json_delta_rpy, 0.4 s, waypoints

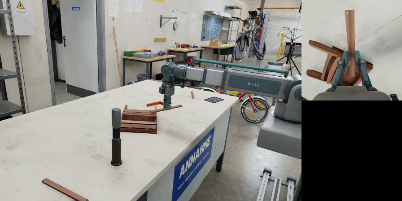R 658 80 109, 4 -12 -99, -86 51 -9, 18. Base. Camera 78 1148 540, 52 -80 -31, -83 -56 4

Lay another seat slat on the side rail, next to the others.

{"arm": {"position": {"x": 89.2, "y": 92.9, "z": -3.2}, "rotation": {"roll": -0.5, "pitch": -7.4, "yaw": -21.9}, "grip": 0.15}}
